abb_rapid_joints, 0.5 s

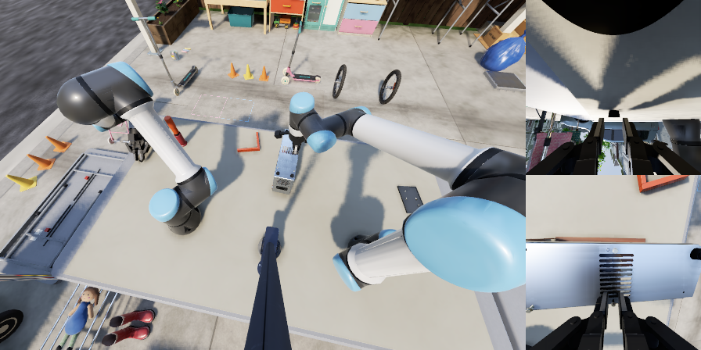R joints 34 5 109 117 98 126, 424 -51 196, 13 -9 -99, 99 -3 13, 14. L joints -53 38 93 84 124 -27, 347 804 30, -82 -15 -56, 18 -98 0, 26. Camera -95 12 846, 48 9 -87, 18 -98 0
T_ROB_R: MoveAbsJ [34.3,4.8,109.2,117.5,98.2,125.9], vmax, fine, tool0;
T_ROB_R: g_MoveTo 14.0;
T_ROB_L: MoveAbsJ [-53.2,38.5,92.8,83.9,124.4,-27.4], vmax, fine, tool0;
T_ROB_L: g_MoveTo 25.5;

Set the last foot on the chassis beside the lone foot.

T_ROB_L: MoveAbsJ [-53.2,38.7,92.9,84.2,124.3,-27.5], vmax, fine, tool0;
T_ROB_L: g_MoveTo 0.0;
